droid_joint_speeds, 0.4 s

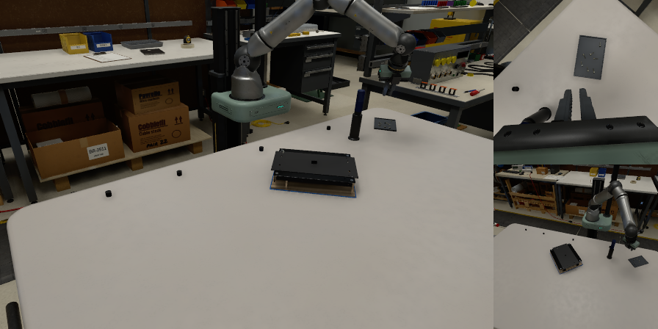R joints -39 43 -11 78 33 71 58, 489 391 186, -31 28 -91, 66 75 0, 12. Torso joints 497. Base. Camera 1297 -916 576, -72 52 -46, 59 81 1

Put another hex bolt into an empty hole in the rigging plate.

[-0.45, 0.18, 0.01, -0.24, -0.40, -0.11, 0.03, 0.86, 0.000, 0.000, 0.000, 0.000]
